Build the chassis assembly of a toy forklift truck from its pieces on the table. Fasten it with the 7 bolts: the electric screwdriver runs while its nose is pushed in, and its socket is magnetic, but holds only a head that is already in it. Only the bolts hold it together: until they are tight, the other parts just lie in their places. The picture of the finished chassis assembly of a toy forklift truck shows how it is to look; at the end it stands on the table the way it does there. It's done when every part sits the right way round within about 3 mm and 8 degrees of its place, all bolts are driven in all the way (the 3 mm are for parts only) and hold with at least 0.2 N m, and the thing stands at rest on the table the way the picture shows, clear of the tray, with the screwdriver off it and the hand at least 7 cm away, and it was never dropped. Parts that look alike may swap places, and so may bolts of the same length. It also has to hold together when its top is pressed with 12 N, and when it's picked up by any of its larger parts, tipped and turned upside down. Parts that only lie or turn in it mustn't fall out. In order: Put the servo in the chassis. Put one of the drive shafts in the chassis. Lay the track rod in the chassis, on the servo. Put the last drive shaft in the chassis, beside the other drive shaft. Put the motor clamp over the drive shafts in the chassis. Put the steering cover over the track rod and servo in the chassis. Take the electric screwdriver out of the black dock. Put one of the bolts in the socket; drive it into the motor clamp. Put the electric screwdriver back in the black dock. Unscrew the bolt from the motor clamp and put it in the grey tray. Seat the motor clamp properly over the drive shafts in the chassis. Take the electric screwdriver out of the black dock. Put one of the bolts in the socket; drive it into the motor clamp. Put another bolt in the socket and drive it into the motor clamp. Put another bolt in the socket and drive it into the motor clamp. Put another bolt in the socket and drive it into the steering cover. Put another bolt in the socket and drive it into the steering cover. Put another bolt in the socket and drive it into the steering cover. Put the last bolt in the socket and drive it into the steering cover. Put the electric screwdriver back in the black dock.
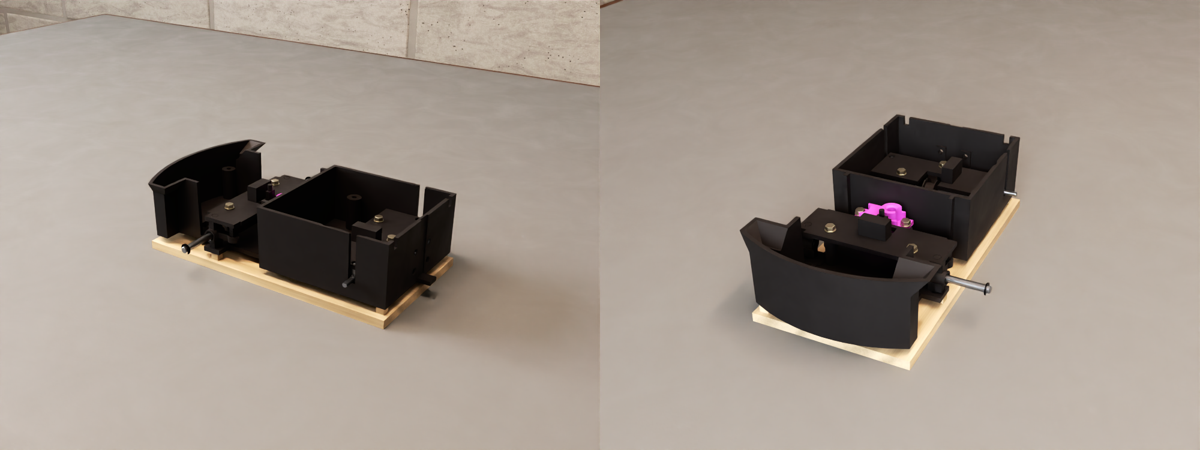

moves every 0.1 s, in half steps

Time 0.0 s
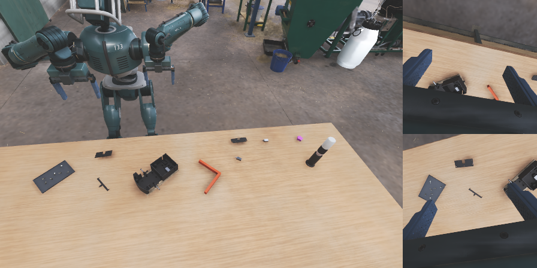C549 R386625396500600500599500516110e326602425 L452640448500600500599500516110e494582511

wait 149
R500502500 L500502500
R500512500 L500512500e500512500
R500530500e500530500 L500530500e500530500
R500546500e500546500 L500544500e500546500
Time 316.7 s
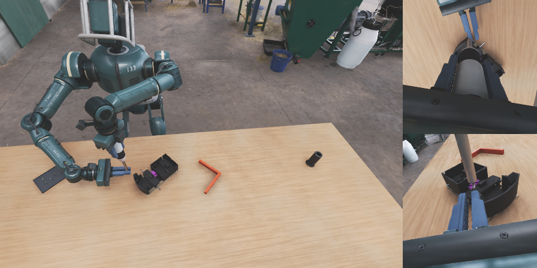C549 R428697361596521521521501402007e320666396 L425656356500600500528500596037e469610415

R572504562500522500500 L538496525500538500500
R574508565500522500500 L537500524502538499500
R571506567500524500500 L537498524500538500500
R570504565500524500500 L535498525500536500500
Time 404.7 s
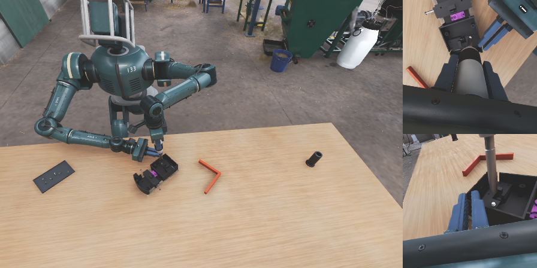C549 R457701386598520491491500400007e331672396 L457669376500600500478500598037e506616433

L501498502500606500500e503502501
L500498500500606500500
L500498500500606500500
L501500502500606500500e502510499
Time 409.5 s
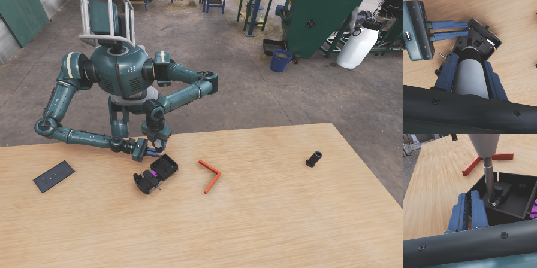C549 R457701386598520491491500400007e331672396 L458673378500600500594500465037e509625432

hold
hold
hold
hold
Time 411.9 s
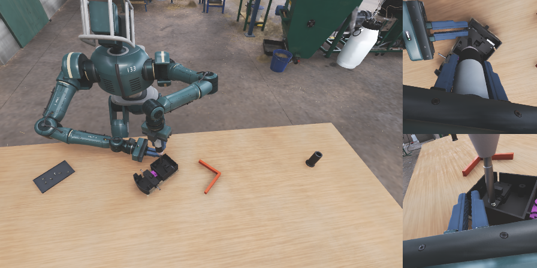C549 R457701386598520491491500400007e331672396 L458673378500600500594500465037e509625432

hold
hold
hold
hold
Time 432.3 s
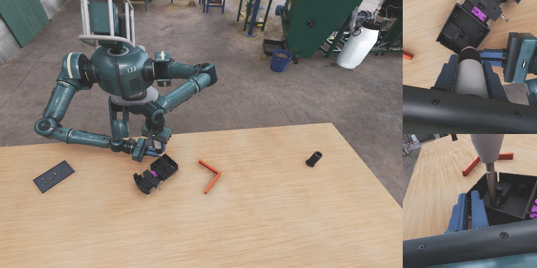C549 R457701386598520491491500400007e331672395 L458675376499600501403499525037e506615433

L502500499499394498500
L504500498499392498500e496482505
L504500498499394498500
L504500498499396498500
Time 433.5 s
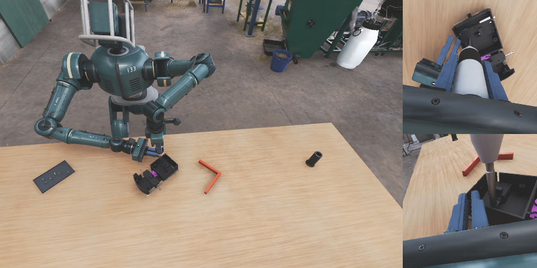C549 R457701386598520491491500400007e331672396 L458675377499600500516500401037e503606436

hold
hold
hold
hold
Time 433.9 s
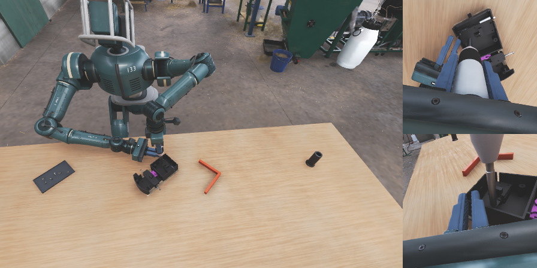C549 R457701386598520491491500400007e331672396 L458675377499600500517500401037e502606436

hold
hold
hold
hold
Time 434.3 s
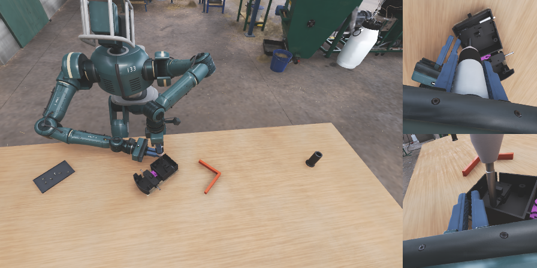C549 R457701386598520491491500400007e331672396 L458675377499600500517500401037e502606436

hold
hold
hold
hold
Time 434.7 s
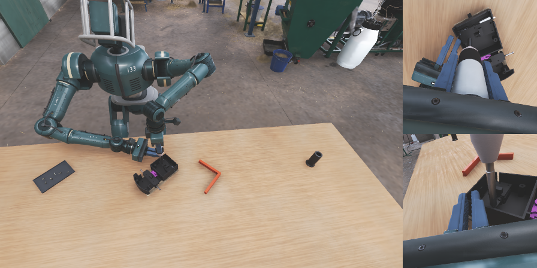C549 R457701386598520491491500400007e331672396 L458675377499600500517500401037e502606436

hold
hold
hold
L503496496
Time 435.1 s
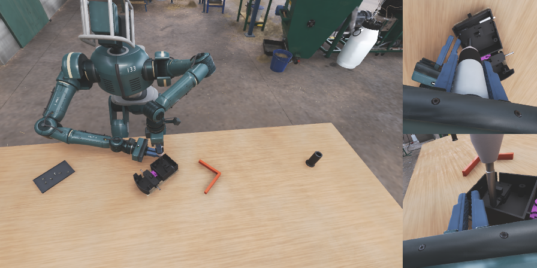C549 R457701386598520491491500400007e331672396 L458675377499600500517500401037e502606436

hold
L501494497
hold
hold
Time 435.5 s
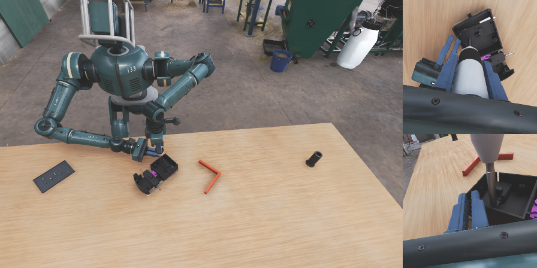C549 R457701386598520491491500400007e331672396 L458675377499600500517500401037e502606436

hold
hold
hold
L504494498499500498500
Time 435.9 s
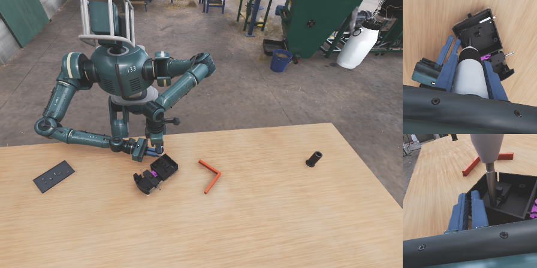C549 R457701386598520491491500400007e331672396 L458675377499600500517500401037e502606436

hold
L502496499
hold
hold
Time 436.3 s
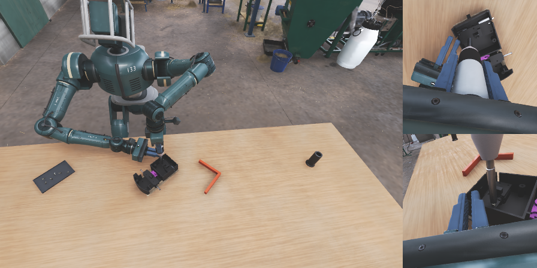C549 R457701386598520491491500400007e331672396 L458674377500600500517500401037e502605436

hold
hold
hold
hold
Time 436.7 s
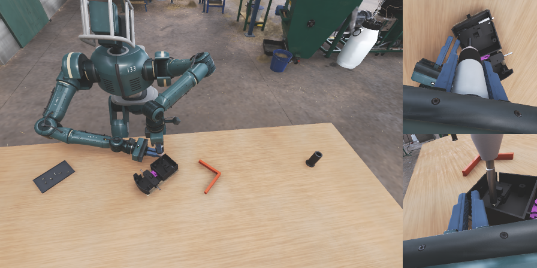C549 R457701386598520491491500400007e331672396 L458674377500600500517500401037e502605436

hold
hold
hold
hold
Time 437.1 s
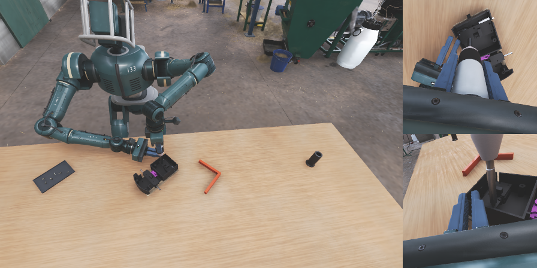C549 R457701386598520491491500400007e331672396 L458674377500600500517500401037e502605436

hold
hold
hold
hold
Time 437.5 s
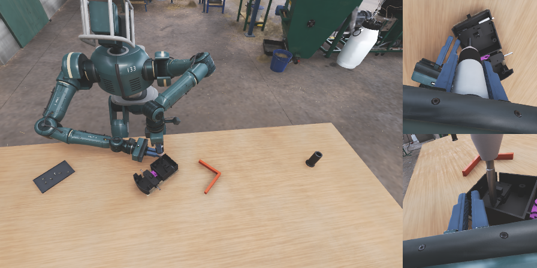C549 R457701386598520491491500400007e331672396 L458674377500600500517500401037e502605436

hold
hold
hold
hold
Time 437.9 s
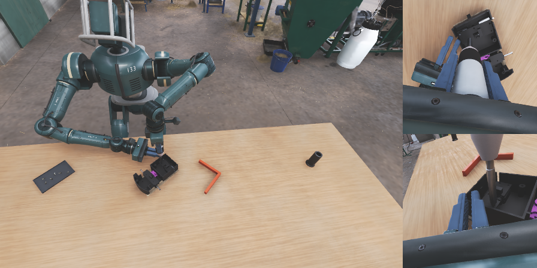C549 R457701386598520491491500400007e331672396 L458674377500600500517500401037e502605436

hold
hold
hold
hold
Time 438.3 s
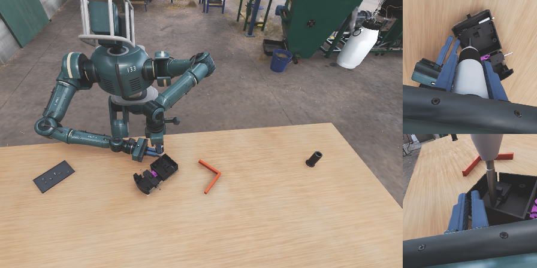C549 R457701386598520491491500400007e331672396 L458674377500600500517500401037e502605436

hold
hold
hold
hold
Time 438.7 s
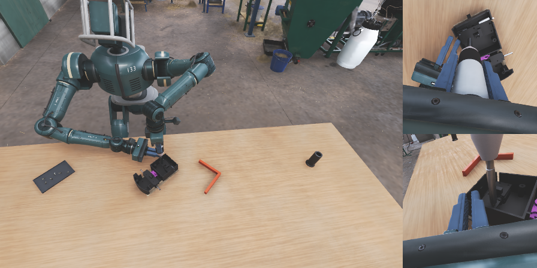C549 R457701386598520491491500400007e331672396 L458674377500600500517500401037e502605436

hold
hold
hold
hold
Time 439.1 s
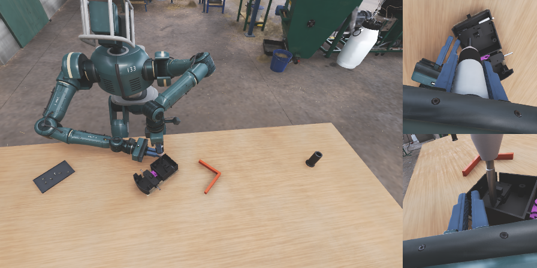C549 R457701386598520491491500400007e331672396 L458674377500600500517500401037e502605436

hold
hold
hold
hold
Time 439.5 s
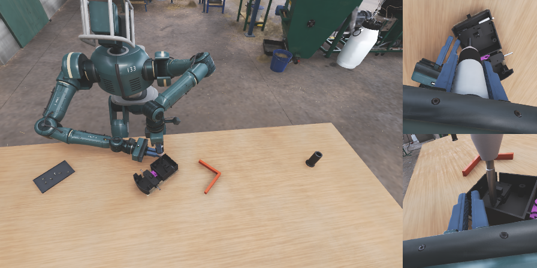C549 R457701386598520491491500400007e331672396 L458674377500600500517500401037e502605436

hold
hold
hold
hold
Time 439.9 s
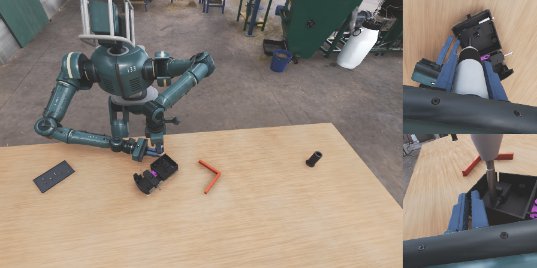C549 R457701386598520491491500400007e331672396 L458674377500600500517500401037e502605436

hold
hold
hold
hold
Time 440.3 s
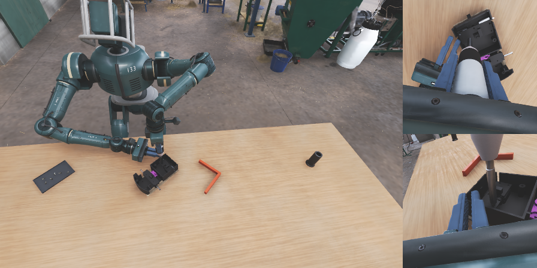C549 R457701386598520491491500400007e331672396 L458674377500600500517500401037e502605436

hold
hold
hold
hold
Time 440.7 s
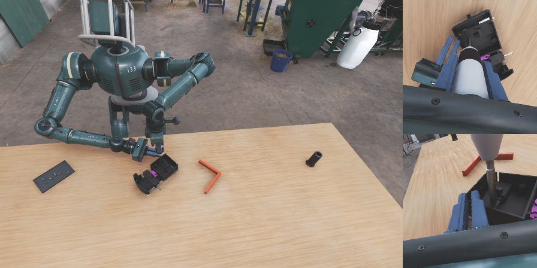C549 R457701386598520491491500400007e331672396 L458674377500600500517500401037e502605436

hold
hold
hold
hold
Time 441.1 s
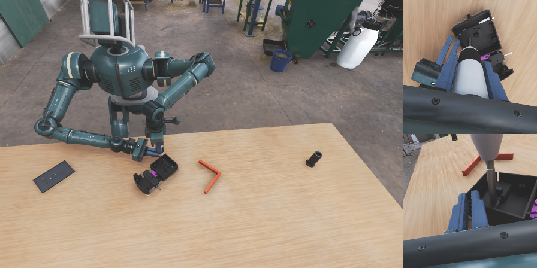C549 R457701386598520491491500400007e331672396 L458674377500600500517500401037e502605436

hold
hold
hold
hold
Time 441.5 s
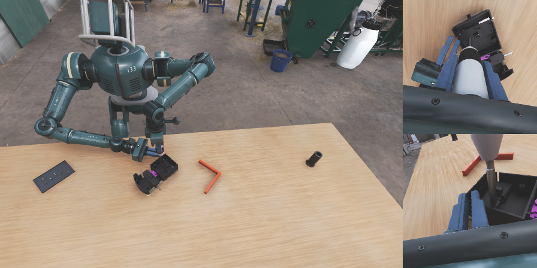C549 R457701386598520491491500400007e331672396 L458674377500600500517500401037e502605436

hold
hold
hold
hold
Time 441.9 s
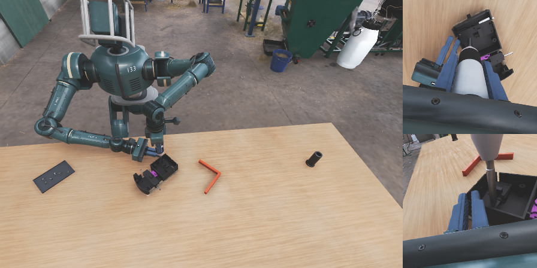C549 R457701386598520491491500400007e331672396 L458674377500600500517500401037e502605436

hold
hold
hold
hold
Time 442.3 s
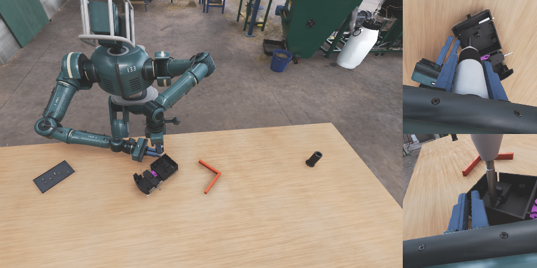C549 R457701386598520491491500400007e331672396 L458674377500600500517500401037e502605436

hold
hold
hold
hold
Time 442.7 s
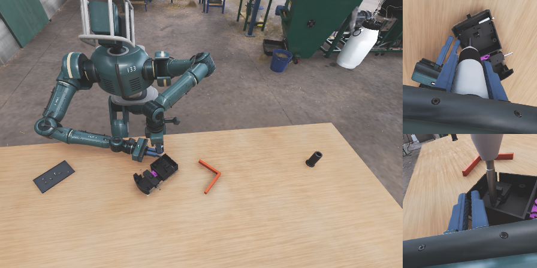C549 R457701386598520491491500400007e331672396 L458674377500600500517500401037e502605436

hold
hold
hold
hold
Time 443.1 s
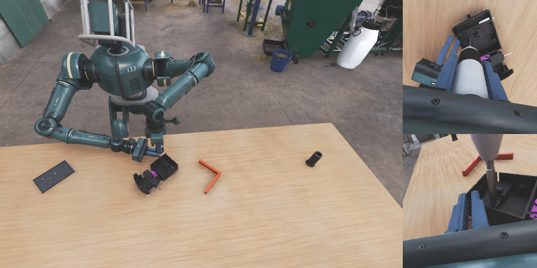C549 R457701386598520491491500400007e331672396 L458674377500600500517500401037e502605436

hold
hold
hold
hold
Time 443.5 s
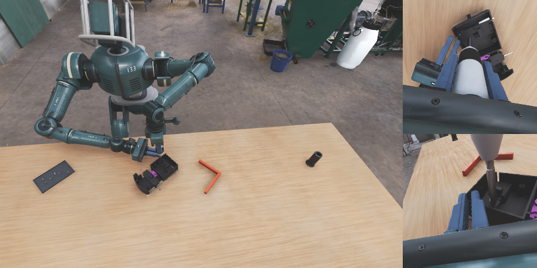C549 R457701386598520491491500400007e331672396 L458674377500600500517500401037e502605436

hold
hold
hold
hold
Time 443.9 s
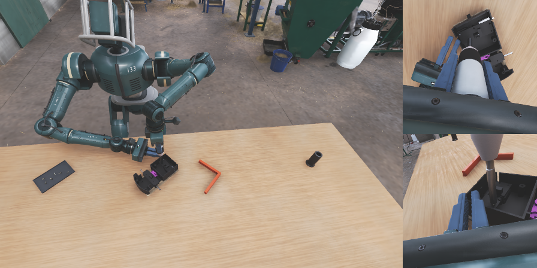C549 R457701386598520491491500400007e331672396 L458674377500600500517500401037e502605436

hold
hold
hold
hold
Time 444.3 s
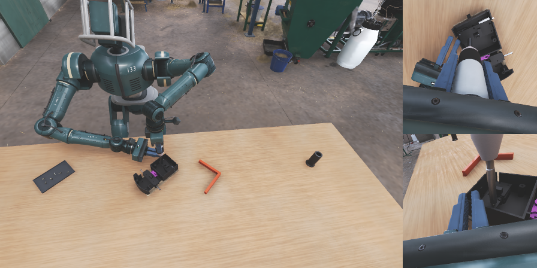C549 R457701386598520491491500400007e331672396 L458674377500600500517500401037e502605436

hold
hold
hold
hold
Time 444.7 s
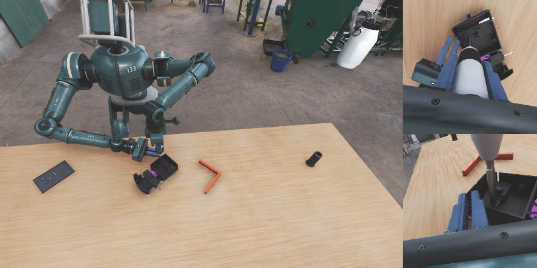C549 R457701386598520491491500400007e331672396 L458674377500600500517500401037e502605436

hold
hold
hold
hold
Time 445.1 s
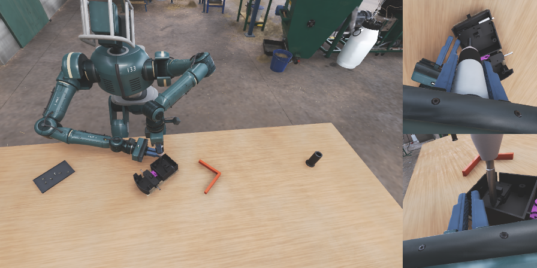C549 R457701386598520491491500400007e331672396 L458674377500600500517500401037e502605436

hold
hold
hold
hold
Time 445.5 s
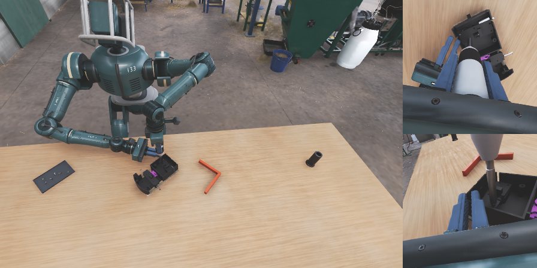C549 R457701386598520491491500400007e331672396 L458674377500600500517500401037e502605436

hold
hold
hold
hold
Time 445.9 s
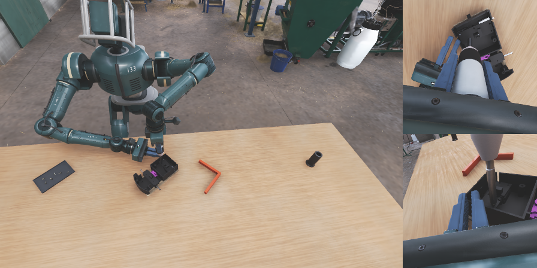C549 R457701386598520491491500400007e331672396 L458674377500600500517500401037e502605436

hold
hold
L502492499
L502486499
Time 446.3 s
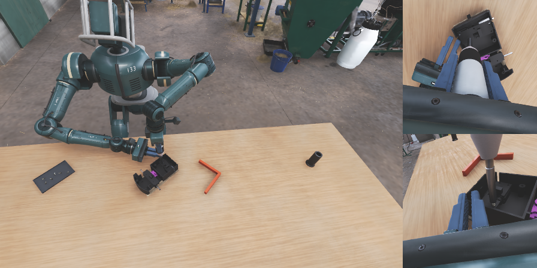C549 R457701386598520491491500400007e331672396 L458674377500600500517500401037e502605436

L500484500
L498486501500508500500
L499492498500532500500
L499496498500560500500
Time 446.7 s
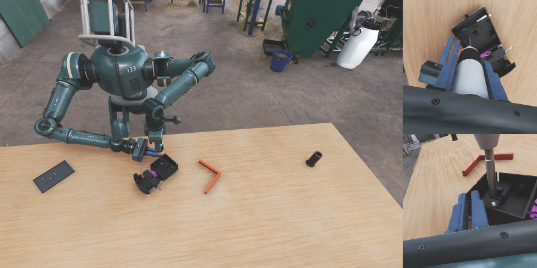C549 R457701386598520491491500400007e331672396 L458672377500600500500500400037e502605436

L499500498500584500500
L499498498500600500500
L499498498500604500500e504516495
L499498498500606500500
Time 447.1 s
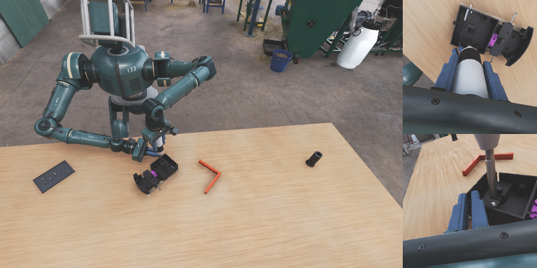C549 R457701386598520491491500400007e331672396 L458671377500600500433500426037e504609435

L499498498500606500500
L499498498500606500500
L497498499500608500500e505512497
L498498501500606500500
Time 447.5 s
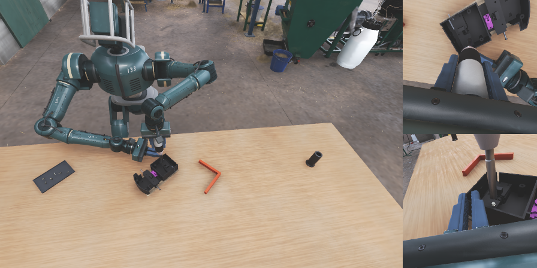C549 R457701386598520491491500400007e331672396 L458671376500600500400500497037e505613434

L500498500500606500500
L500500500500600500500
L498500501500586500500e503510496
L502500499501564502500
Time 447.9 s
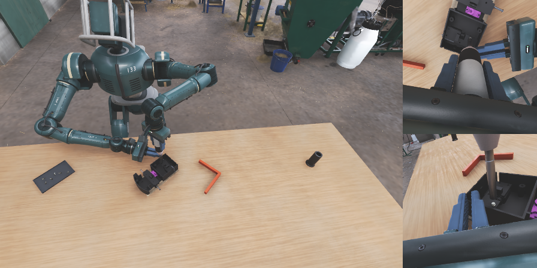C549 R457701386598520491491500400007e331672396 L458672376500600500421500561037e506616434

L511498494501534502500
L521498489
L530496484
L534498483
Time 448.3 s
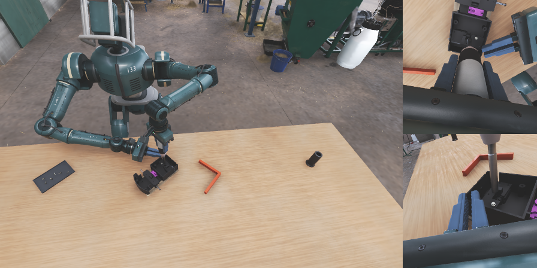C549 R457701386598520491491500400007e331672396 L463671374499600500427499568037e508617434

L534498483
L528500485
L518506491499500498500
L507512496
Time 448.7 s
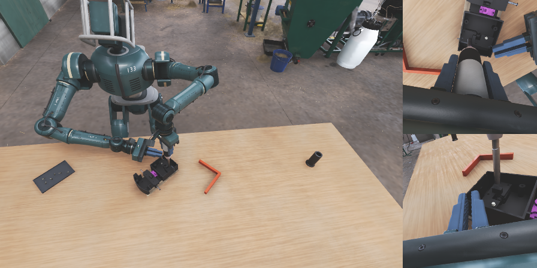C549 R457701386598520491491500400007e331672396 L468673371500600500427500568037e509618434

L502512499
L500510500
L499504498
hold
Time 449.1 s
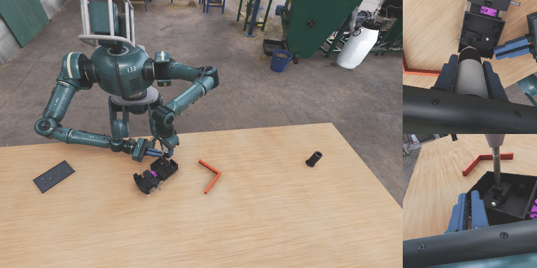C549 R457701386598520491491500400007e331672396 L468675371500600500426500568037e509619434

L500498500
hold
hold
hold
